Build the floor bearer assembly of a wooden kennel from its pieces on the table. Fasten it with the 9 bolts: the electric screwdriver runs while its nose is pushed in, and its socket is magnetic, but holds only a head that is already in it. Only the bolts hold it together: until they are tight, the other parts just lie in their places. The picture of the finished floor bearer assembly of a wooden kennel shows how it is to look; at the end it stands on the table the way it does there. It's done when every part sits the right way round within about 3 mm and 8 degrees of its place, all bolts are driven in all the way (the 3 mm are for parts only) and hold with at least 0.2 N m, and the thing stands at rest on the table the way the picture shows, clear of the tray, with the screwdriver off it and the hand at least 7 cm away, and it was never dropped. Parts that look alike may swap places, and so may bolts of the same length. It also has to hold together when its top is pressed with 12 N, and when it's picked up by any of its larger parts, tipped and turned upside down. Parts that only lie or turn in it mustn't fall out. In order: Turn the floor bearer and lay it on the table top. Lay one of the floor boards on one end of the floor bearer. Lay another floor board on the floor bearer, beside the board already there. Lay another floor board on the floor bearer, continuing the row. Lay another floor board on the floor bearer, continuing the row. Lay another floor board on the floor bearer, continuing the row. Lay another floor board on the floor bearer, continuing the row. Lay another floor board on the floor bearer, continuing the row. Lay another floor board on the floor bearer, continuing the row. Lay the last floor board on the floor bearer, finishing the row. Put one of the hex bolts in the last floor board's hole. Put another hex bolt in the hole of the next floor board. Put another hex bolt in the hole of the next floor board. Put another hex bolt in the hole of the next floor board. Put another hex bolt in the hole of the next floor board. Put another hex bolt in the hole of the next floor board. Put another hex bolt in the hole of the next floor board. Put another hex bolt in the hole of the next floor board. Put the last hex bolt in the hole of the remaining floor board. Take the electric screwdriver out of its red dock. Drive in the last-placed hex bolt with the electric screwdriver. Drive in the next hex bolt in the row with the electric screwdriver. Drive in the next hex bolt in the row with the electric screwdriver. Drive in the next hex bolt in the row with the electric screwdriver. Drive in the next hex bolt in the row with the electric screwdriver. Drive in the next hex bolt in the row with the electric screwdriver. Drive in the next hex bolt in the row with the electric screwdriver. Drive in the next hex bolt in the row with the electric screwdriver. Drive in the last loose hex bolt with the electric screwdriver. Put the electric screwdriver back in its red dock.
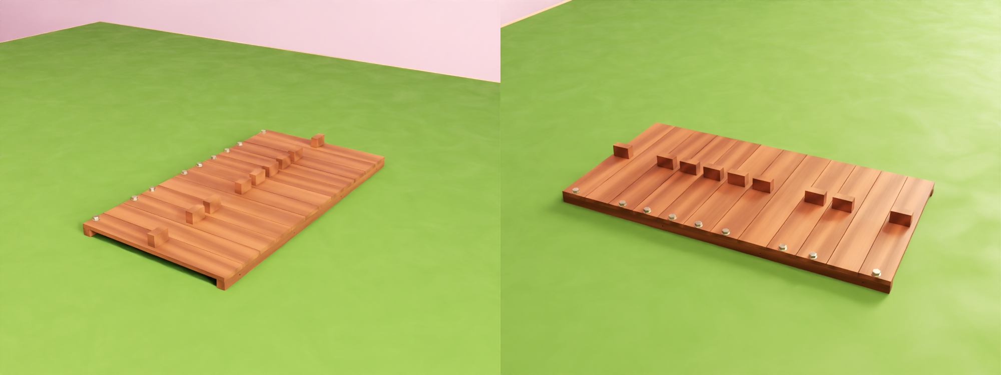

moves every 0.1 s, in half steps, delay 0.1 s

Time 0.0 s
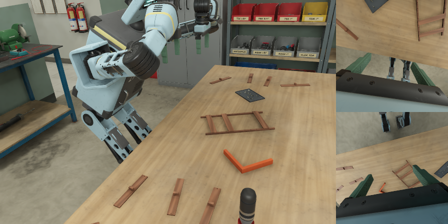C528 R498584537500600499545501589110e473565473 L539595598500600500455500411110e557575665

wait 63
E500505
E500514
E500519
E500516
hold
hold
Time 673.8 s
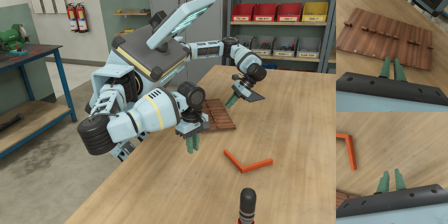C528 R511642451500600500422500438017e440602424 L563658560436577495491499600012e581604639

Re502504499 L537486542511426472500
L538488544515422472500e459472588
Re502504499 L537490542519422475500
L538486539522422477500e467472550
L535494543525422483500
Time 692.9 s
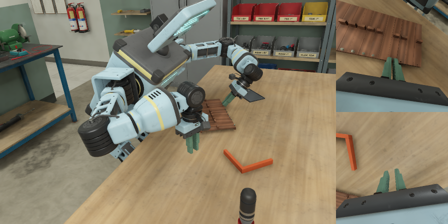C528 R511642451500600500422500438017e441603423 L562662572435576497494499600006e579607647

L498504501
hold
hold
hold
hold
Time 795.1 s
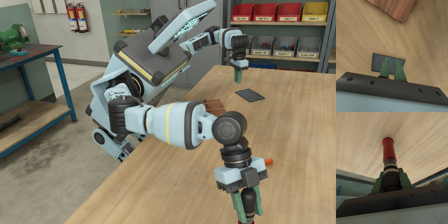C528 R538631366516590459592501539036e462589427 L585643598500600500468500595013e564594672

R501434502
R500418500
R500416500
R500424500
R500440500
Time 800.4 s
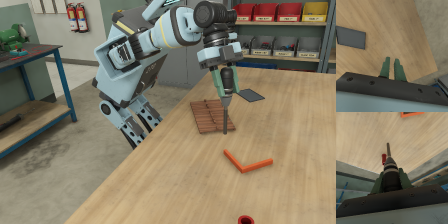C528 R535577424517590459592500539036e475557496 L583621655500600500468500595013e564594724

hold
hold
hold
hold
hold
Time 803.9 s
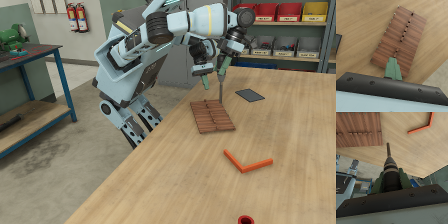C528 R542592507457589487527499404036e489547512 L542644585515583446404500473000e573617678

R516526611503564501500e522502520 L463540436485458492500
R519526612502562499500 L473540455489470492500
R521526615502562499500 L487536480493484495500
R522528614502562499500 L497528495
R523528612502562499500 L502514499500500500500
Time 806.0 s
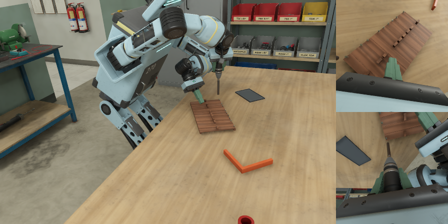C528 R558622597497590544400500493036e502546529 L534656570537574445417500444000e563631657

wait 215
L500502500
R503506492502502499500 L500512500
R504514482 L500522500500502500500
R504518482503502501500 L499524498
R503514489 L499518498
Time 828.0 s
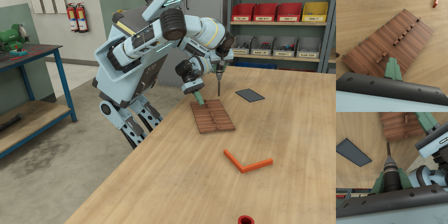C528 R559624594497589545400500494036e502548528 L534659570537574444416500445000e563632658

R500512496 L500516500
R499512498 L500514500
R499510498 L500512500
R500506500 L500514500e500498504
R500504500
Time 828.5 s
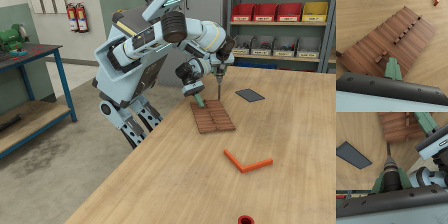C528 R559628593497589545400500494036e503550527 L534662570537574444416500445000e562634660

R501504497
R501506497
R500510500
R500514500
R500514500
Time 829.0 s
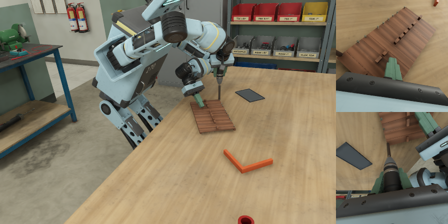C528 R559629593498589545400500494036e503550527 L534662570537573443416500445000e562633660

R500514500
hold
R500512500
hold
hold
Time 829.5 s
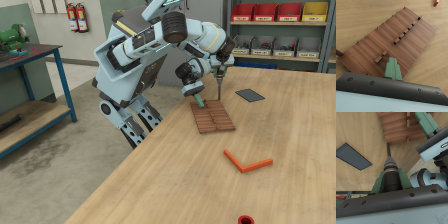C528 R559629593497589545400500494036e503550527 L534662570538573443416500445000e562633660

hold
R500512500
hold
R500514500
hold
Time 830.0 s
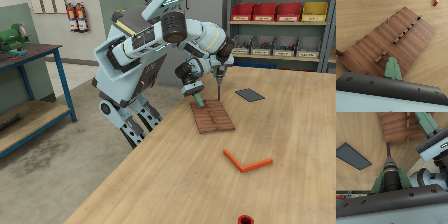C528 R559629593497589545400500494036e503551527 L534662570538573443416500445000e562633660

hold
hold
hold
hold
hold
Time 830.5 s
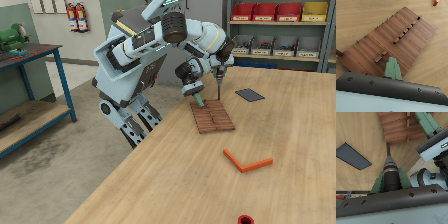C528 R559630593497589545400500494036e503551527 L534662570538573443416500445000e562633660

hold
hold
R499512503
hold
hold
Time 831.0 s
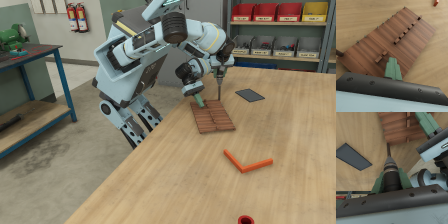C528 R559630593498589545400500494036e503551527 L534662570538573443416500445000e562633660

R500512500
hold
R498512501
hold
hold
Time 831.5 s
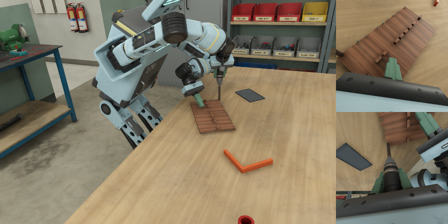C528 R559630593498589545400500494036e503551527 L534662570538573443416500445000e562633660

R500512500
hold
R500514500
hold
hold
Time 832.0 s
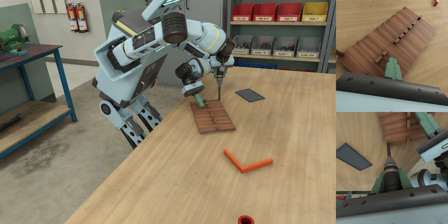C528 R559630593498589545400500494036e503551527 L534662570538573443416500445000e562633660

hold
hold
hold
hold
hold
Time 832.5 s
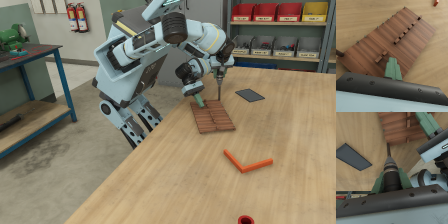C528 R559630593498589545400500494036e503551527 L534662570538573443416500445000e562633660

hold
hold
hold
hold
hold
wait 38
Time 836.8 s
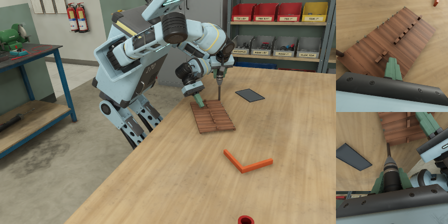C528 R559630593498589545400500494036e503551527 L534662570538573443416500445000e562633660

hold
hold
hold
hold
hold
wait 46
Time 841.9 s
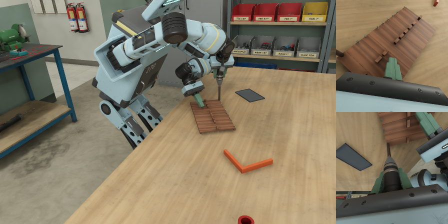C528 R559630593498589545400500494036e503551527 L534662570538573443416500445000e562633660

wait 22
R500510500
R500504500
R500494500
R500486500
R500482496
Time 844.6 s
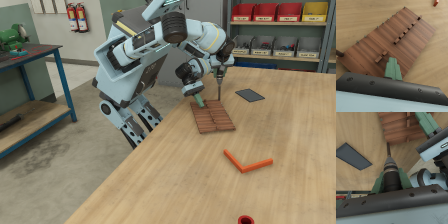C528 R559629593498589545400500494036e503551527 L534662570537573443416500445000e562633660

R500474487
R502480468
R505490448
R507498443
R505500453
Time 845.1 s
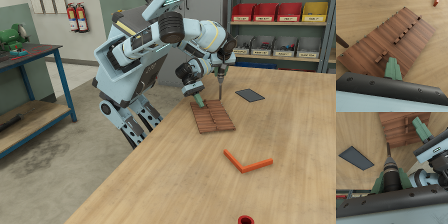C528 R559625585498589546400500494036e500550523 L534662570537573443416500445000e562633660

R503504471
R502510486
R500514496
R502510499
R500506500
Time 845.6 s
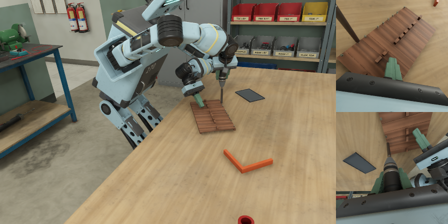C528 R560628580497589546400500494036e499552519 L534662570537573443416500445000e562633660

R500504500
R500508500
R500512500500500500500
R500514500
R500514500
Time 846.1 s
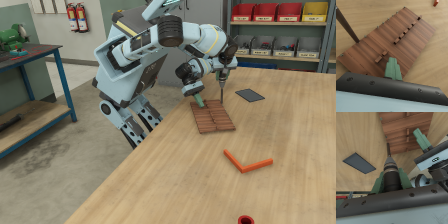C528 R560628580498589546400500494036e499552519 L534662570537573443416500445000e562633660

R500514500
R502514499
hold
hold
R500512500
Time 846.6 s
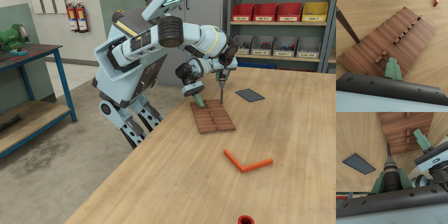C528 R560629580497589546400500494036e499553519 L534662570537573443416500445000e562633660

hold
hold
hold
R500512500
hold
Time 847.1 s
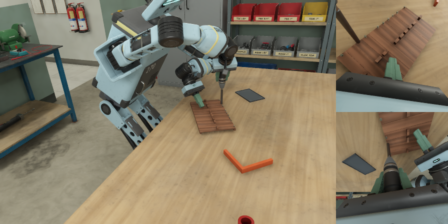C528 R560629580498589545400500494036e499553519 L534662570537573443416500445000e562633660

hold
R502512499
hold
R500512500
hold
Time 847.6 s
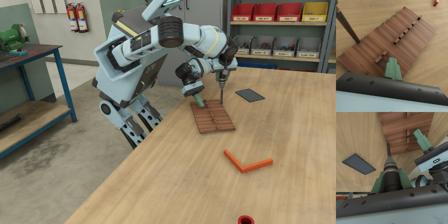C528 R560630580497589546400500494036e499553519 L534662570537573443416500445000e562633660

R500512500
hold
hold
R500512500
hold
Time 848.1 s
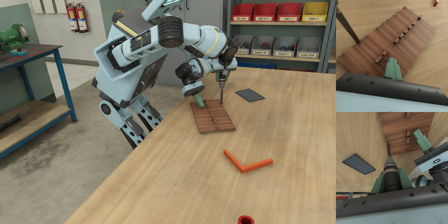C528 R560630580498589545400500494036e499553519 L534662570537573443416500445000e562633660

R502512499
hold
R500512500
hold
R500512500
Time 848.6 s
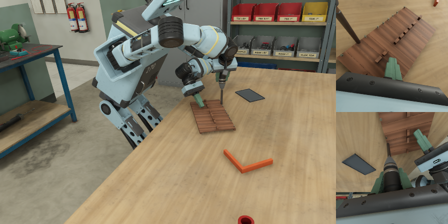C528 R560630580498589546400500494036e499553519 L534662570537573443416500445000e562633660

hold
hold
R500512500
hold
R500514500
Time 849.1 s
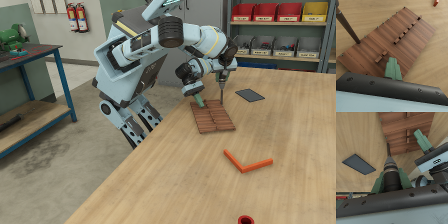C528 R560630580498589545400500494036e499553519 L534662570537573443416500445000e562633660

hold
hold
hold
hold
hold
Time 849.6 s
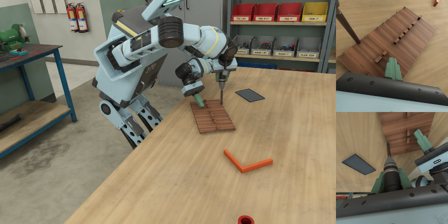C528 R560630580498589545400500494036e499553519 L534662570537573443416500445000e562633660

hold
hold
hold
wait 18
R502512499
R502506499
